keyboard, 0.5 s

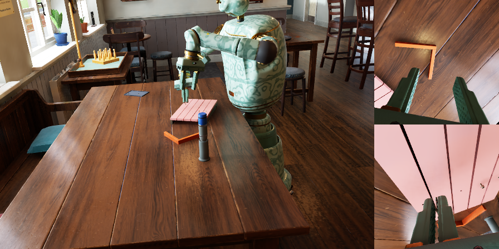R -47 604 1761, -1 81 -59, 95 -17 -26, 6. L -23 412 1384, -20 98 -7, -86 -21 -47, 47. Base. Camera 683, -2 39 92, 100 6 0

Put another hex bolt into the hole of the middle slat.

R> d28 r3 s41 i1 q17 j9 x6
